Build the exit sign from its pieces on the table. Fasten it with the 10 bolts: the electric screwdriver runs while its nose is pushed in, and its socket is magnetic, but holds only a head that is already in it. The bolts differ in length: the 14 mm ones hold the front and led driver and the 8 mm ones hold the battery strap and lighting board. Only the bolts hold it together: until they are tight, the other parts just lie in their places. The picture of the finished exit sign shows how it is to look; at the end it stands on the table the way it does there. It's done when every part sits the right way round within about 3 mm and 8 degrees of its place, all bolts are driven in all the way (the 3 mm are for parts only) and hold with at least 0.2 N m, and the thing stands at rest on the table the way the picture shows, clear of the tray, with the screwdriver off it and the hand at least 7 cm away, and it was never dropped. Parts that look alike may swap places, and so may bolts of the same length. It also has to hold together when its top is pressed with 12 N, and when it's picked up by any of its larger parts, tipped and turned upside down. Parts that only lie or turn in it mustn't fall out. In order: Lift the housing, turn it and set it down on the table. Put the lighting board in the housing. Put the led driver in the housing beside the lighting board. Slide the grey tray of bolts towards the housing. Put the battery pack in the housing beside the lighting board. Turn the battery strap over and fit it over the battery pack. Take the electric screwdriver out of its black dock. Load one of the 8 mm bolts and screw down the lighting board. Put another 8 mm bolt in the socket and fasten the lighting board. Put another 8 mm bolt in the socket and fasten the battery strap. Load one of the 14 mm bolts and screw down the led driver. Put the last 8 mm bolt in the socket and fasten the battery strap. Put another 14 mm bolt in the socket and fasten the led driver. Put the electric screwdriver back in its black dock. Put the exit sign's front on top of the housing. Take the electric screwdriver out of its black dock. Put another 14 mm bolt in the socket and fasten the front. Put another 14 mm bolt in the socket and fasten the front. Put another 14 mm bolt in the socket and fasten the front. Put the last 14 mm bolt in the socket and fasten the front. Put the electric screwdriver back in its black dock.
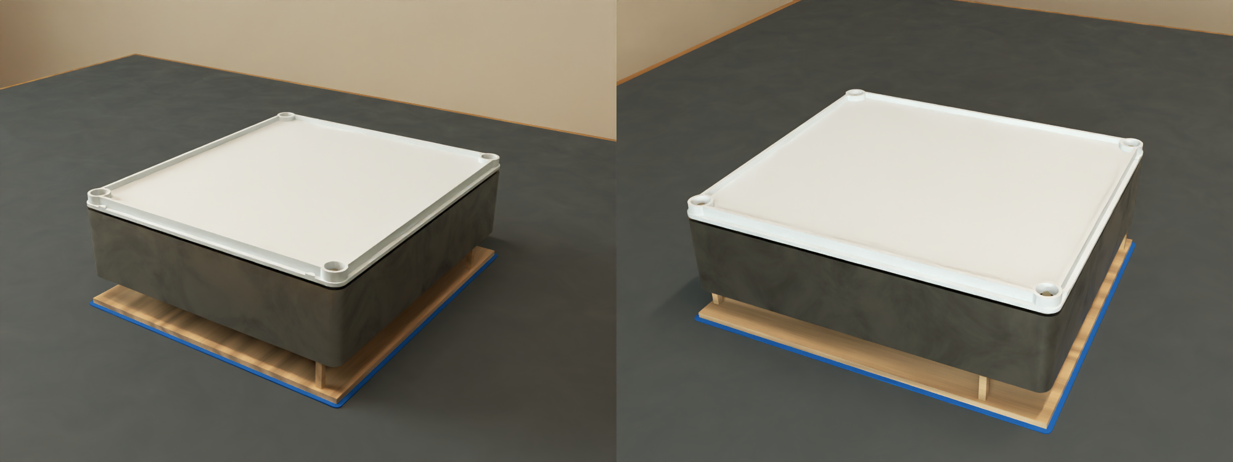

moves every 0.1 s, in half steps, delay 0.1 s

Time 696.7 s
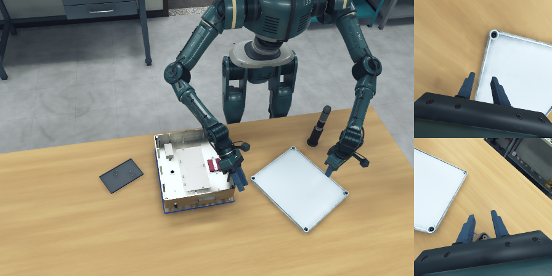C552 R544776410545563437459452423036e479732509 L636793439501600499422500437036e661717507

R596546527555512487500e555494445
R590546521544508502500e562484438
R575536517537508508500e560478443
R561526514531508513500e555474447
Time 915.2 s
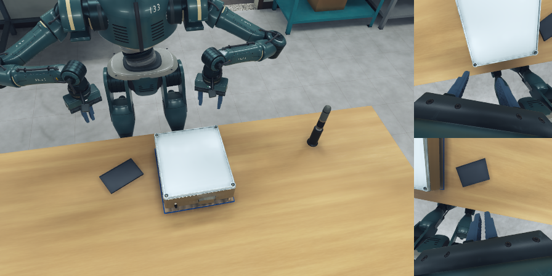C552 R404742456500600500419500441010e333704473 L510742478500600499403500522060e569705524

L492502501
hold
L500500500
hold
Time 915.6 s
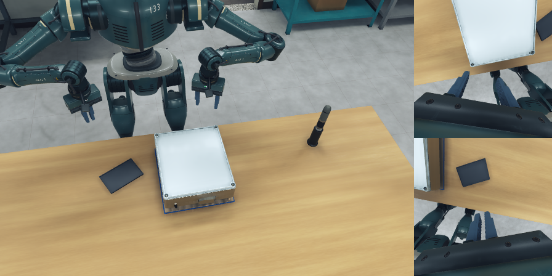C552 R404742456500600500419500441010e333703473 L509742478499600499403499522060e568705521

hold
hold
hold
hold
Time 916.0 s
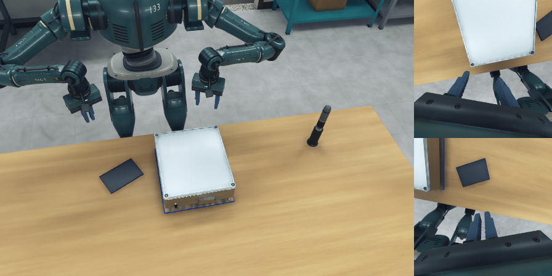C552 R404742456500600500419500441010e332703473 L509742478499600499403499522060e568705522

hold
hold
hold
hold
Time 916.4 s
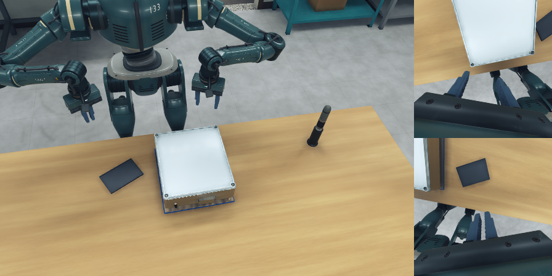C552 R404742456500600500419500441010e332703473 L509742478499600499403499522060e568705522

done
